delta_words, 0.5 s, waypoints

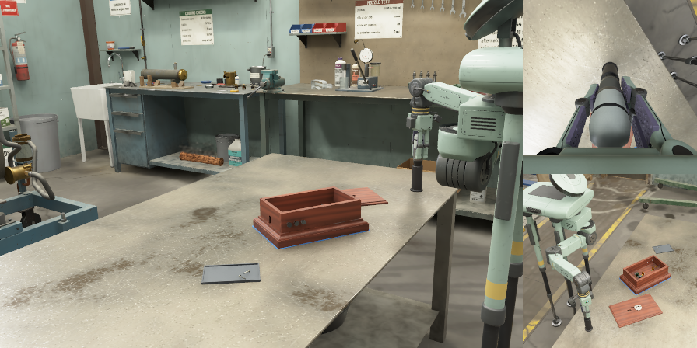R 578 449 1841, 0 100 0, 23 0 -97, 35. Base. Camera 1359, -1 27 96, 100 3 0

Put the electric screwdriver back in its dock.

R right 0 open 22 B500500500
